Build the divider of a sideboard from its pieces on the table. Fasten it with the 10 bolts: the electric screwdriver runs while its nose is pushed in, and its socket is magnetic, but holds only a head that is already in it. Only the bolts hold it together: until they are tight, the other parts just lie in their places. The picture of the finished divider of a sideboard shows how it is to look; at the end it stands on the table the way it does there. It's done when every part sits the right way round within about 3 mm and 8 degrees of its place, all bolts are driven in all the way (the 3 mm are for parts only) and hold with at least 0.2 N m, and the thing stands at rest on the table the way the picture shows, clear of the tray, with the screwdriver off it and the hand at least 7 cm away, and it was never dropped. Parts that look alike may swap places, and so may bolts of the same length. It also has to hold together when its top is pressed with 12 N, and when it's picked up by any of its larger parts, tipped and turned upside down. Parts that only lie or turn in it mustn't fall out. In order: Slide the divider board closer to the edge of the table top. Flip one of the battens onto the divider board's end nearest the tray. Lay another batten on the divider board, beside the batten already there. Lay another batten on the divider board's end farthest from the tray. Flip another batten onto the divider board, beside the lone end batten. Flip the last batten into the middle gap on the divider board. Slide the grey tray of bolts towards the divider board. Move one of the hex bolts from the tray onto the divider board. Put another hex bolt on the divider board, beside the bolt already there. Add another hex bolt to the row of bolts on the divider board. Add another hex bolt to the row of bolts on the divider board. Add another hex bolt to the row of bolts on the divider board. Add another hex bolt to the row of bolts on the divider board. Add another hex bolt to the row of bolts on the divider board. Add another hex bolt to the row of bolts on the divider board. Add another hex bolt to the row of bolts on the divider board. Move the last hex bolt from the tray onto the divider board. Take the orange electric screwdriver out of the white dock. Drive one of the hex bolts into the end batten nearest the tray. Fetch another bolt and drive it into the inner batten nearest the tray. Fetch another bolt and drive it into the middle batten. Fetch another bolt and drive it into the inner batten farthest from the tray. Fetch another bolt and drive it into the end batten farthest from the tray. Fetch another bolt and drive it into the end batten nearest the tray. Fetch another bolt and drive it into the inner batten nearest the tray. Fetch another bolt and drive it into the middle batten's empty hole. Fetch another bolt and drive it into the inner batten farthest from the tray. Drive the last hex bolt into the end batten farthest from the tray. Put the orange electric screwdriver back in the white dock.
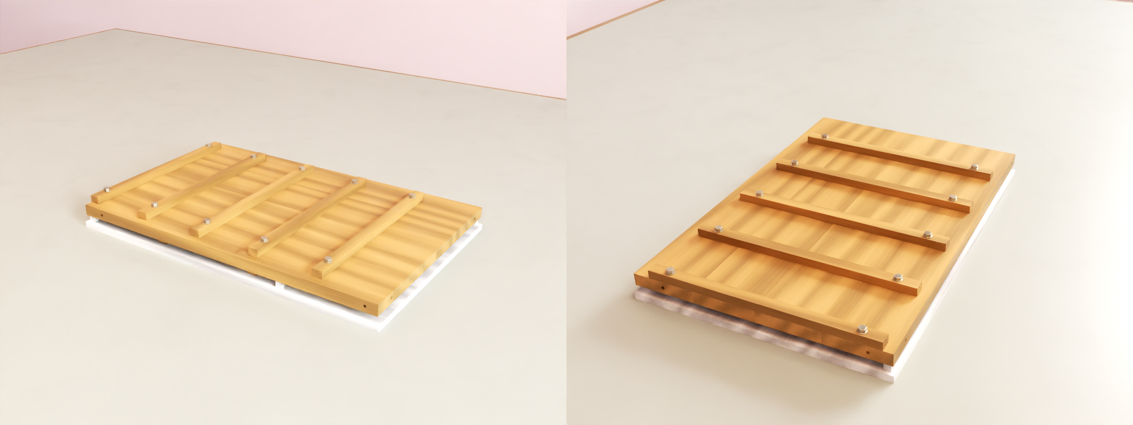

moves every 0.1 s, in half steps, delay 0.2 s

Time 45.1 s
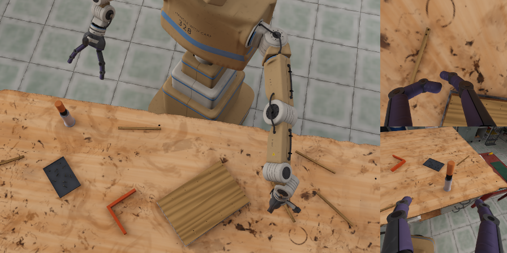C568 R405878463464567435412500548126t500426646i500574647e404814550 L586920330499599487433489426000t500500646i500489609e587843398

B537449447
B538449447
B535453451
B530459457
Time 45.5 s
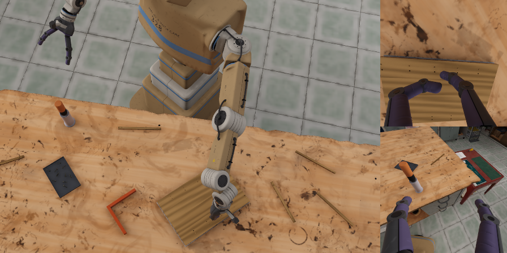C568 R372878483455567442421500561126t500426646i500574647e385814569 L530920324497599487423489437000t500500646i500489609e544843391

L507496505 B525466465
B519476475
B512485484
hold
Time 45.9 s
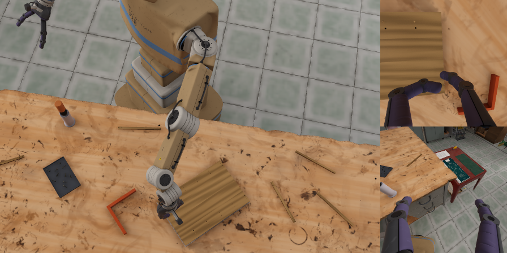C568 R348878503448567447429500570126t500426646i500574647e371814587 L486920325496599487416489447000t500500646i500489609e505843390

hold
hold
hold
hold
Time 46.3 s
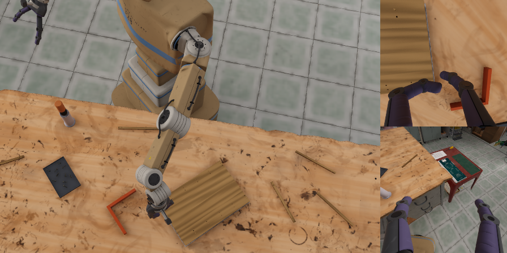C568 R345878506447567448430500571126t500426646i500574647e368814591 L480920326495599488415489449000t500500646i500489609e497843391

hold
hold
hold
hold
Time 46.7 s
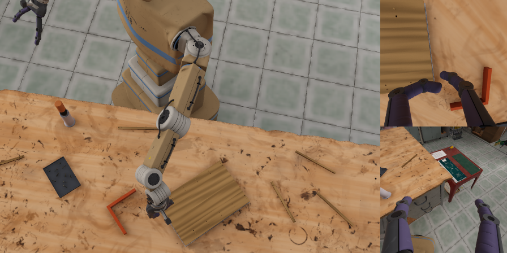C568 R345878505447567448430500571126t500426646i500574647e368814591 L479920326495599488415489449000t500500646i500489609e496843391

hold
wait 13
L501500506
L500506509
L499514516
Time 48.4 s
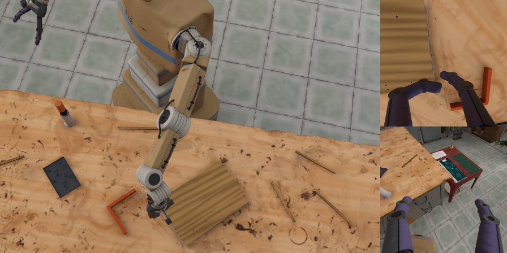C568 R345878505447567448430500571126t500426646i500574647e368814591 L480920326495599488415489449000t500500646i500489609e497843391

L497522524
L494528528500502500500
L497532529
L501528524500502500500
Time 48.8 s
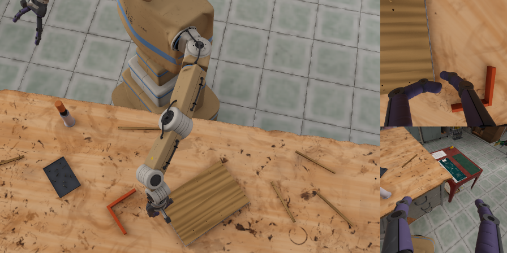C568 R345878505447567448430500571126t500426646i500574647e368814591 L479924328495599487415489449000t500500646i500489609e499843390

L506518517
L512510514
L513502512
L510498511
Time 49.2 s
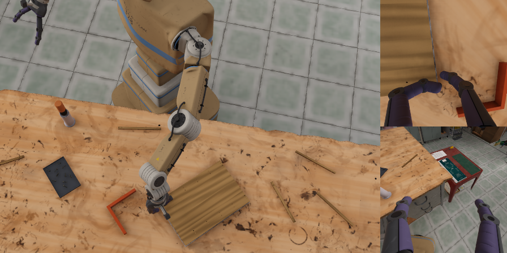C568 R345878505447567448430500571126t500426646i500574647e368814591 L479930332495599487414489450000t500500646i500489609e506844388

L513496512
L513496513500502500500
L515498517t500497499
L519498520500502500500t500495498
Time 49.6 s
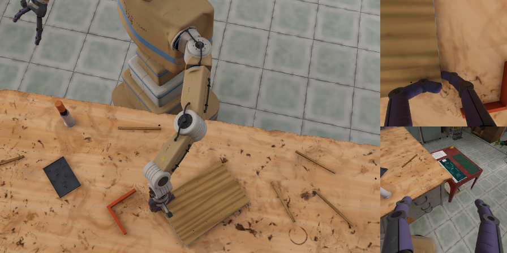C568 R345878505447567448430500571126t500426646i500574647e368814591 L481931334495599487414489450000t500502647i500489609e512843388

L519498520500504500500t500494497
L517498521502504499500t500494497
L515498521502504499500t500493497
L514498520t500494497
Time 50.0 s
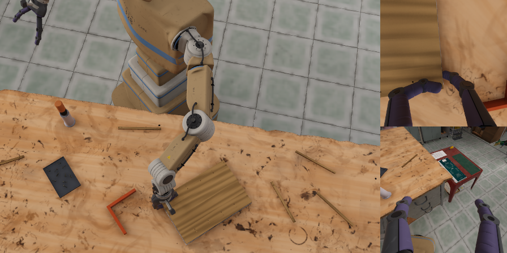C568 R345878505447567448430500571126t500426646i500574647e368814591 L484931337494599487413489452000t500503648i500489609e519842387

L514498520499504498500t500494497
L514498520
L515496521500504500500
L514494522502504499500
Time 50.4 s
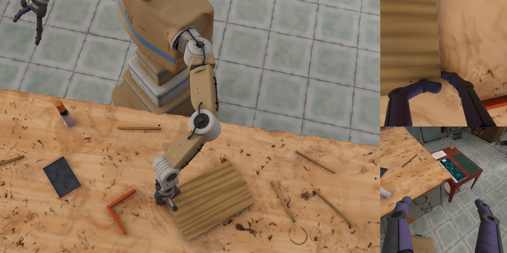C568 R345878505447567448430500571126t500426646i500574647e368814591 L486931340495599487412489455000t500500646i500489609e524842388

L517494521
L518496518502504499500t500495497
L519498520499504498500
L521498519499504498500t500494497
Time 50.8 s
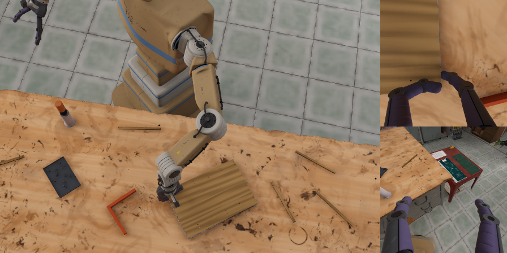C568 R345878505447567448430500571126t500426646i500574647e368814591 L488931344494599487411489457000t500501646i500489609e529841388

L521498519
L521498519502504499500
L519496520t500493497
L520496517501504497500
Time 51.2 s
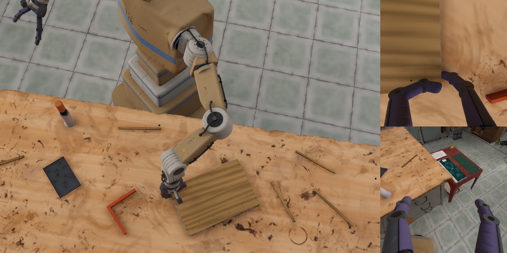C568 R345878505447567448430500571126t500426646i500574647e368814591 L492931347494599487409489459000t500501646i500489609e535842389

L520498517
L519498515499504498500
L518498513
L517500512502502499500
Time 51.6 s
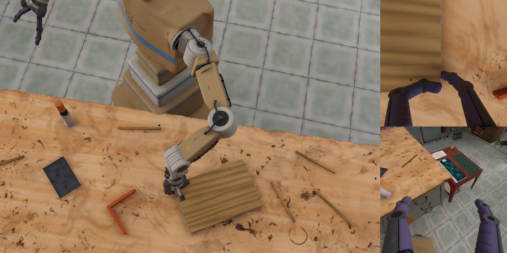C568 R345878505447567448430500571126t500426646i500574647e368814591 L495931350495599487408490462000t500500646i500489609e539842390

L514500511
hold
L507498505
Lt500495497
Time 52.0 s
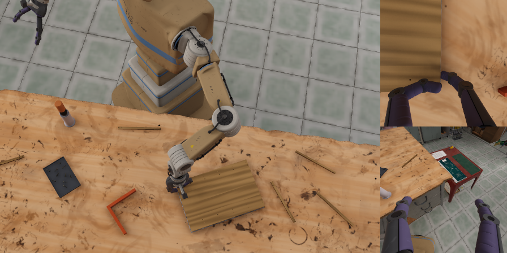C568 R345878505447567448430500571126t500426646i500574647e368814591 L497931352494599487407490464000t500499646i500489609e542842391

hold
hold
Lt500496498
hold
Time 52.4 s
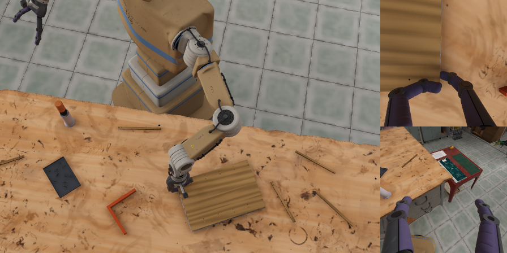C568 R345878505447567448430500571126t500426646i500574647e368814591 L497931352494599487407490464000t500498645i500489609e542842391

Lt500497498
hold
hold
Lt500497499
hold
Lt500498499
hold
L504498503
hold
hold
hold
hold
Lt500498499
hold
hold
hold
hold
hold
hold
hold
hold
Lt500498500
hold
hold
hold
hold
Lt500497498
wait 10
L500496500
L497494499
L491490500
L487482500
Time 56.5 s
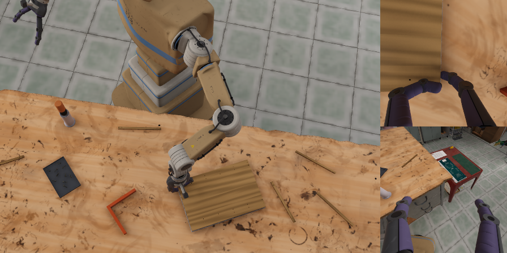C568 R345878505447567448430500571126t500426646i500574647e368814591 L498931352495599488407490464000t500500646i500489609e542842391

L487468500t500501500
L485454501497504499500t500502501
L478442509494510501500
L469436518490516503500
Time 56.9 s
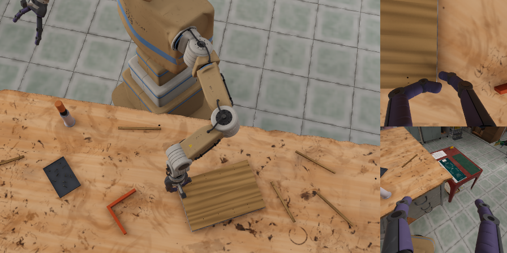C568 R345878505447567448430500571126t500426646i500574647e368814590 L495928352495599487407490464000t500498645i500489609e541841391

L458440532483526502500
L447446542479536502500
L439450549475542504500e498480501
L433452554473546505500
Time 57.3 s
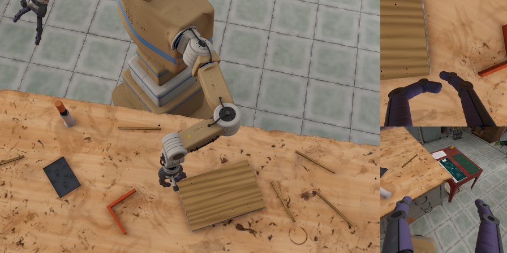C568 R345878505447567448430500571126t500426646i500574647e368814590 L488915355491598480404487477000t500499646i500489609e542838392

L430450556471546505500
L433450554474544506500e479468499
L430446553474546506500
L430444551473546505500
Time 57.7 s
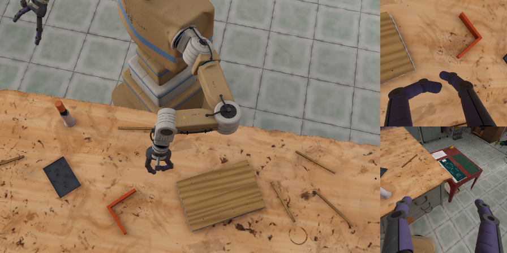C568 R345878505447567448430500572126t500426646i500574647e367813590 L474905365479591465402483512000t500499646i500489609e540834392

L430446549471546505500e465466502
L430446551471548505500
L434448551473546505500
L436448550474544506500
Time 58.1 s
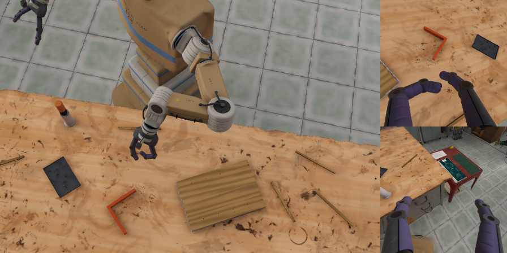C568 R345878505447567448430500571126t500426646i500574647e368814590 L458893376462582456414486548000t500499646i500489609e534826392

L439454544476540505500
L447462538479534504500
L464474527486524503500
L483486515493516504500
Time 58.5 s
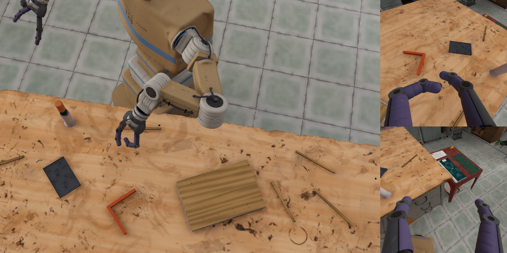C568 R345878505447567448430500571126t500426646i500574647e368814590 L443882386445571456435496576000t500499646i500489609e527820392

L495492507496508502500
L502496504
hold
hold
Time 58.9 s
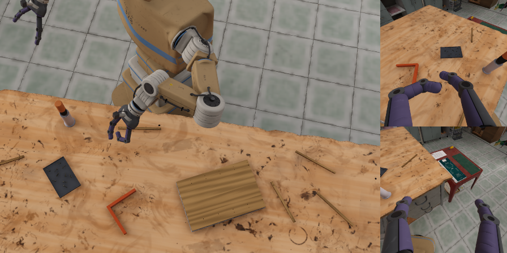C568 R345878505447567448430500571126t500426646i500574647e368814590 L437879390439567459445501583000t500499646i500489609e525820392

hold
B498502500
B491508500
B481517499
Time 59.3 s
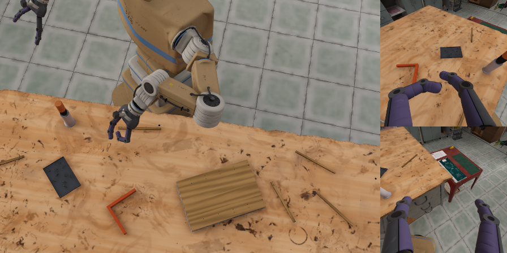C568 R345878505447567448430500571126t500426646i500574647e368814591 L437879390439567459445501583000t500499646i500489609e525820392

B471527499
B465532499
B463534498
L498498501 B467531499
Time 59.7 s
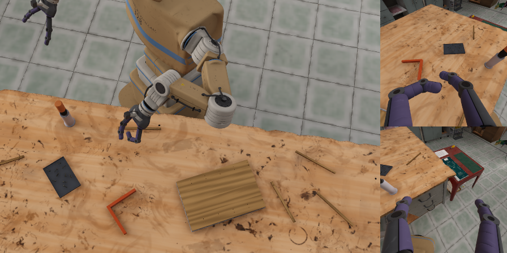C568 R358878505447567448430500572126t500426646i500574647e378814590 L450879390439567459445501584000t500499646i500489609e536820392

L494498501500500500500 B474524499
B483516499
hold
hold
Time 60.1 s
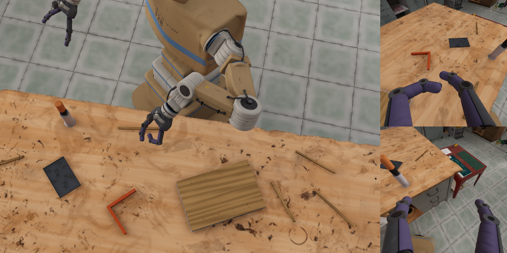C568 R376878504447567449431500572126t500426646i500574647e397814589 L467879388438567459445501584000t500499646i500489609e553820390

hold
hold
hold
hold
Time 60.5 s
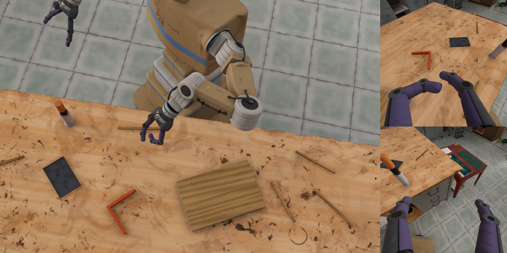C568 R376879504447567449431500572126t500426646i500574647e400814589 L467879388438567459445501584000t500499646i500489609e556820390

hold
hold
hold
hold
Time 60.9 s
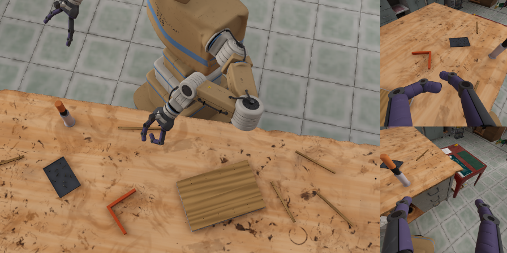C568 R376878504447567449431500572126t500426646i500574647e400814589 L468879388438567459445501584000t500499646i500489609e556820390

hold
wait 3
L507500496503496501500
L513502491507488501500
L525508478516478501500
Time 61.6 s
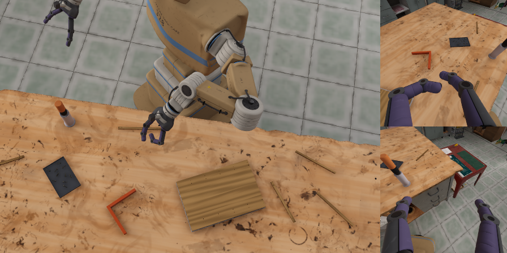C568 R376878504447567449431500572126t500426646i500574647e400814589 L468879388438567459445501584000t500499646i500489609e556820390

L537516466525468501500
L547522456530458501500
L554526448534452501500
L555528445535450503500
